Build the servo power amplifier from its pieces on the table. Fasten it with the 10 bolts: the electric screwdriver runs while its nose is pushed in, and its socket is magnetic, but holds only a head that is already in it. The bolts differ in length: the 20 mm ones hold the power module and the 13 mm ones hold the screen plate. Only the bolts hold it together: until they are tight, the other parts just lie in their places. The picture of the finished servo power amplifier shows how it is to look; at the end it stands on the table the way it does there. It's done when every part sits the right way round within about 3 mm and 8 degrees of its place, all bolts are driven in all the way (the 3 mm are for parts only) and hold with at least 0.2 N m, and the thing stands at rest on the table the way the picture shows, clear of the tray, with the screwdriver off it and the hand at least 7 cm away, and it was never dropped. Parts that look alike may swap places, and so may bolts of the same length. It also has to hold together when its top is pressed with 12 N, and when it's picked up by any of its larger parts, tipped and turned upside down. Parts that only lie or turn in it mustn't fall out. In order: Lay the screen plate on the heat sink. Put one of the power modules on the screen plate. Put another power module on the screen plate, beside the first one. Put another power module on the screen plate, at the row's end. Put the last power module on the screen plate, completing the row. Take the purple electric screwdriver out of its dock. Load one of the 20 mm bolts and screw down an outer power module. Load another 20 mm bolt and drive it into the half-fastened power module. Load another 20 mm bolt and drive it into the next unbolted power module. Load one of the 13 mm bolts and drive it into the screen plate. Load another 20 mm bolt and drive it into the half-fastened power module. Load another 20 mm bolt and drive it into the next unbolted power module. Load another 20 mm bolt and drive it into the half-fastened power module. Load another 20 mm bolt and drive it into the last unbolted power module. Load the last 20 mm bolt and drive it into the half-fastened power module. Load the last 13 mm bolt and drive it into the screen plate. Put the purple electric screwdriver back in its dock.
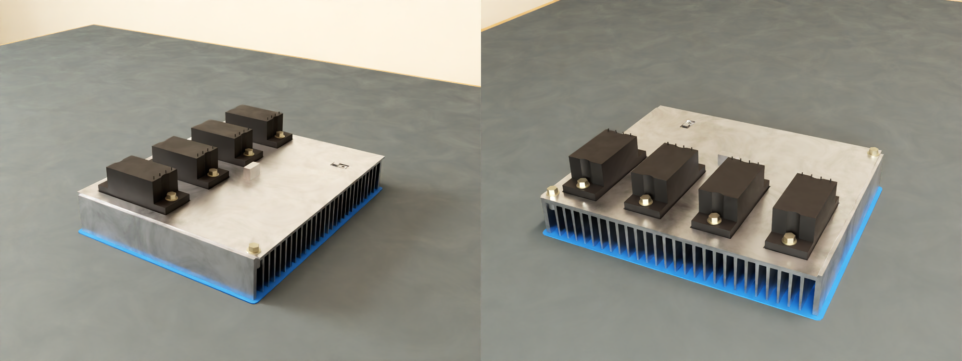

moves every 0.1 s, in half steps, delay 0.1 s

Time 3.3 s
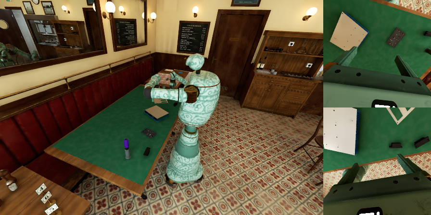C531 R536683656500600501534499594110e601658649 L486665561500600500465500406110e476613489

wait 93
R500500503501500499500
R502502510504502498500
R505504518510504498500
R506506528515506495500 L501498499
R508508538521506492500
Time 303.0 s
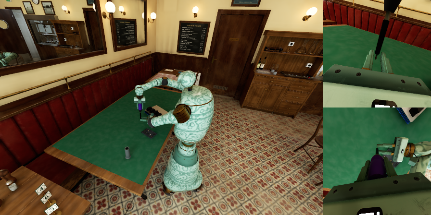C531 R447691552501600501599499515037e508624589 L446725552401509511511500599020e485683486

L527506498501500499500
R509496505 L534506493504500493500
R520496514 L536504488508500488500
R536494526 L532502481512496478500
R548494537 L525498477518494470495
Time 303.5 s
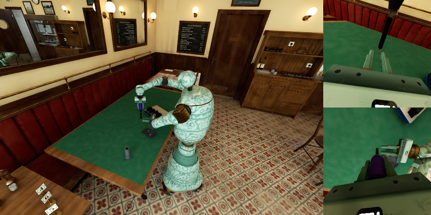C531 R449691554500600501599499515037e509624592 L453726551402514511511496599020e486687483

R561490546 L523500472522492463500e485506458
R572486555 L522500468524488457500
R577486561 L522500465526486455500
R578488566 L523502464526484455500
R578490566 L523504464523482455500
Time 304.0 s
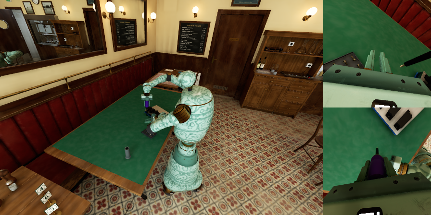C531 R465689567500600500599500515037e521619611 L460727543412547510497474597015e483690471

R577492561 L523508464520480456500e507516460
R571502556 L523510464518476454500
R562510553 L523510464518474454500
R551520542 L523510464514474456500
R538528527 L523512464511472456500e515516473
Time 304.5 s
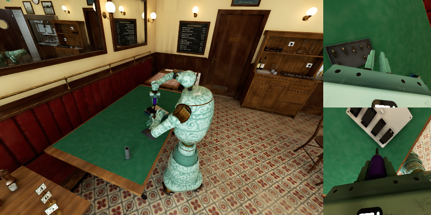C531 R485689583500600500599500515037e540618628 L466729533438578507464464586015e486695459

R523530513 L524512465511470456500
R513526504 L524512465509470456500
R506518500 L524514465506468456500
R501510499 L523516467502468458500
R501504499 L520520473500472462500
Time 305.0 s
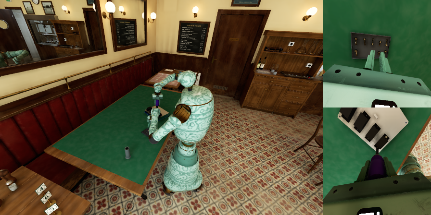C531 R490697587501600500599499515037e544622631 L473733523475597503429479568015e490699452

L519526480499478469500
L515526487499484480500
L507524493500490489500
L503520497500496494500
L501514499
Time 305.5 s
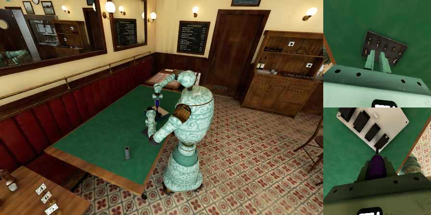C531 R491698587501600500599499515037e544623631 L477739518499600501415499553015e491700449

L500506500500500500500
hold
hold
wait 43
R500498500
R500500500 L501500499
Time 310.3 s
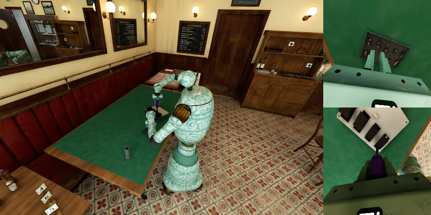C531 R490698587501600500599499515037e544623631 L477741518500600500415500552015e492700449

R501502501 L500502497
R500502500 L498504496
R500502500 L498506496
R500502500 L500508497500502500500
R500504500 L500506497
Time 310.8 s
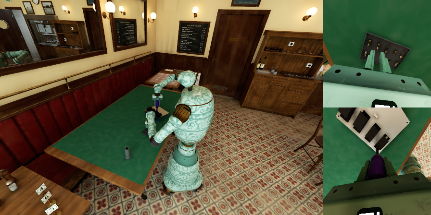C531 R490699587501600500599499515037e544623631 L477743518500600500415500553015e492701449

R501506499 L500506497
R501506499 L500506497
R501506499 L500504497
R503506500 L498504496
R503506500 L498504496
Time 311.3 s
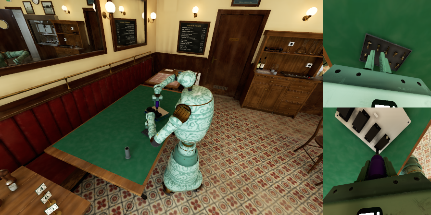C531 R490702587501600500599499515037e544625631 L476744517500600500415500553015e493701448

R503504500 L500504497500502500500
R501506499 L500506497
R501506499 L500506497
R503504500 L501506496
R503508500e497498497 L501506496
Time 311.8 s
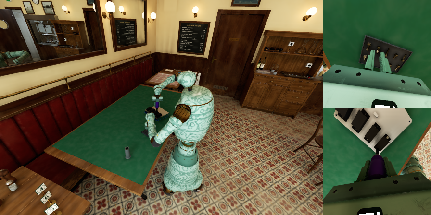C531 R490703587500600501599500515037e543626632 L476746517500600500416500554015e494702447

R503510500 L499506499e507506501
R503510500 L500506500
L500508500
R501506501500500497500 L499506501
L501506501
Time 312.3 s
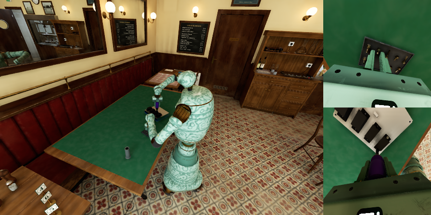C531 R490704587500600500599500515037e543626632 L476748516500600500416500554015e495703447

L500506500
R501506499 L500504500
hold
hold
hold
